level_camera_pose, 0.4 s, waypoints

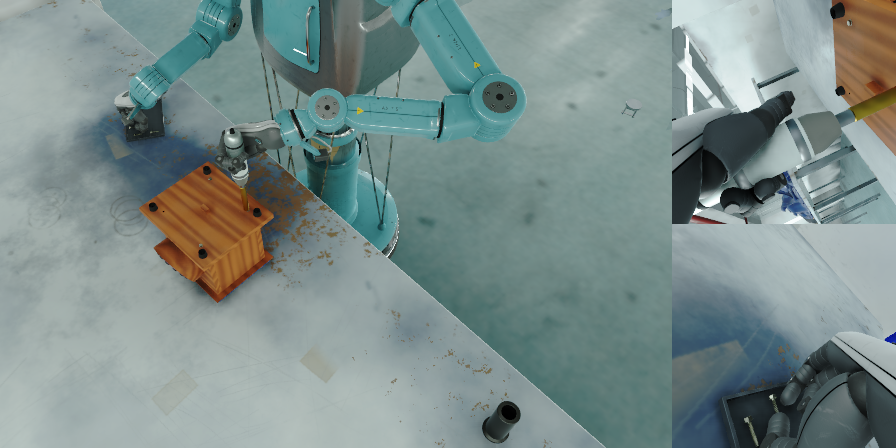R -511 1038 1076, -3 100 3, -77 -4 64, 3, tips 17 34 106, 18 60 107, 6 44 74. L -195 739 635, -52 37 -77, 84 6 -54, 0, tips 66 -96 79, 21 -30 74, 5 -30 61. Base. Camera 1042, 1 80 59, 100 -1 0
R372760519497600503423496564003t500500500i500500500m500500500 L451685409448537423584506446000t500500500i500500500m500500500 B500500500

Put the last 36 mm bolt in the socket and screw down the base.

R372762519497600503423496564000t501507497i501494497m500500496 L441678416451536421586505450000t499500500i501500492m500495496
